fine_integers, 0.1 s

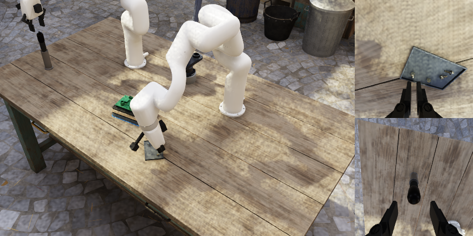R 407 -677 1023, 0 0 -100, -99 -17 0, 60. L 512 259 809, -25 9 -96, -35 -94 0, 10. Camera 1283 988 1878, -59 -48 -65, -63 77 0
40668,-67691,102329,24026,-20208,7,5999,51226,25864,80854,-30162,5486,4066,964

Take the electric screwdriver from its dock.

40683,-67551,100829,24027,-20206,10,6001,51217,25866,80851,-30163,5485,4066,991
